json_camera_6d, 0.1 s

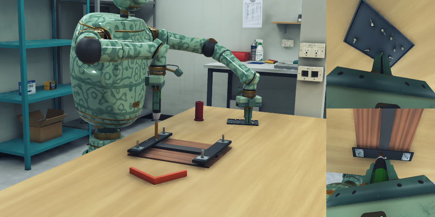R -24 -11 1759, -2 98 20, -11 20 -97, 30. L 401 62 2188, -1 98 20, 98 -3 21, 3. Base. Camera 502, 2 -98 -20
{"right": {"position": [-0.024, -0.011, 1.759], "rotation": [0.994, 0.041, -0.105, -0.111, 0.199, -0.974], "gripper": 0.030}, "left": {"position": [0.401, 0.062, 2.188], "rotation": [-0.216, -0.193, 0.957, 0.976, -0.030, 0.214], "gripper": 0.003}, "base": [0.000, 0.000, 0.000]}

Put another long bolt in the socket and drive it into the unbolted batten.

{"right": {"position": [-0.024, -0.014, 1.758], "rotation": [0.994, 0.041, -0.105, -0.111, 0.199, -0.974], "gripper": 0.000}, "left": {"position": [0.402, 0.060, 2.187], "rotation": [-0.215, -0.192, 0.957, 0.976, -0.031, 0.213], "gripper": 0.000}, "base": [0.000, 0.000, 0.000]}
